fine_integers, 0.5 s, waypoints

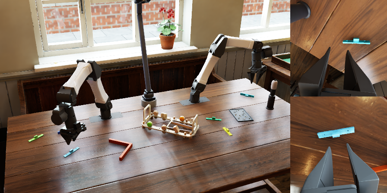R 349 -545 68, 14 13 -98, -59 80 2, 34. L 180 662 127, 9 15 -98, -90 -41 -15, 34. Camera 1708 -642 952, -84 30 -44, 34 94 -1
34873,-54537,6795,-9261,28167,1138,3362,17961,66229,12711,-24945,15992,109,3386

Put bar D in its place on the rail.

34902,-54596,6236,-9157,28125,1105,3363,11487,67968,6142,-27897,12643,-115,3389
